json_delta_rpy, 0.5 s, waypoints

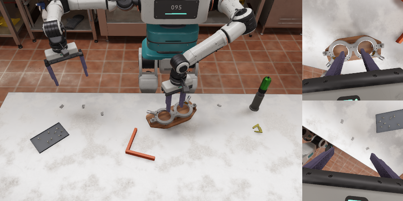R 369 -489 176, 1 6 -100, 40 -92 -5, 128. L 470 -9 79, 0 0 -100, 40 -91 0, 57. Base. Camera 1245 -138 984, -67 2 -74, 2 100 0

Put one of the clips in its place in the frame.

{"right": {"position": {"x": 27.5, "y": 26.2, "z": -28.9}, "rotation": {"roll": -3.1, "pitch": 0.7, "yaw": -21.2}}, "left": {"position": {"x": -0.1, "y": -0.1, "z": 0.0}}}
